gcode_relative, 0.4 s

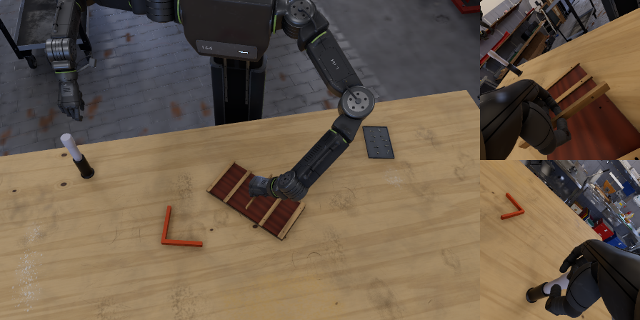R 373 -420 251, 0 0 -100, 97 26 0, 12, tips 14 22 90, 14 56 92, 5 36 62, -8 34 55, -18 33 50. L 449 162 60, -4 -8 -100, 37 93 -9, 0, tips 15 -31 90, 16 -45 91, 5 -37 54, -8 -36 48, -18 -35 44. Base. Camera 1072 195 1200, -54 -8 -84, -17 99 1

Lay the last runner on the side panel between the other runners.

T2 G91 G1 X1.5 Y-3.2 Z-13.0
